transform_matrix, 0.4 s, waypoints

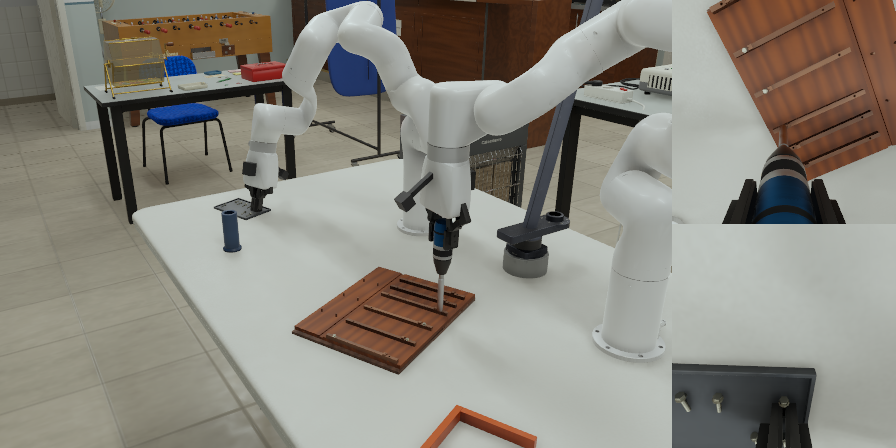R 393 -668 31, 23 9 -97, -36 93 0, 2. L 306 81 193, 1 -1 -100, 0 -100 1, 37. Camera 1018 978 688, -44 -81 -39, -88 48 -3
right matrix: -0.904 -0.361 0.230 0.393 -0.349 0.933 0.092 -0.668 -0.248 0.003 -0.969 0.031; gripper: 0.002
left matrix: 1.000 0.001 0.008 0.306 0.001 -1.000 -0.012 0.081 0.008 0.012 -1.000 0.193; gripper: 0.037

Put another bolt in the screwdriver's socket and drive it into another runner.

right matrix: -0.902 -0.365 0.229 0.392 -0.352 0.931 0.093 -0.668 -0.248 0.003 -0.969 0.043; gripper: 0.000
left matrix: 1.000 0.000 0.009 0.305 0.000 -1.000 -0.014 0.081 0.009 0.014 -1.000 0.191; gripper: 0.027
